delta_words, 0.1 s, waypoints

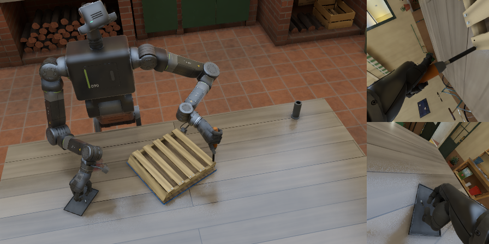R -512 1395 1007, -3 100 -4, -60 -5 -80, 2, tips 17 34 106, 18 59 108, 7 44 74, -10 40 66, -21 39 60. L 141 1211 1177, 94 32 5, -3 -8 100, 0, tips 65 -96 78, 21 -30 71, 6 -28 60, -11 -27 53, -28 -38 67. Base. Camera 1415, -3 68 73, 100 4 0

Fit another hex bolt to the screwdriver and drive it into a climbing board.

R near 1 close 1t501501500i500500500m500500501r500500500l500500500 L right 5 up 1 near 6 tipaway 0t499501502i500501496m500498499r500499497l500499499 B500500500
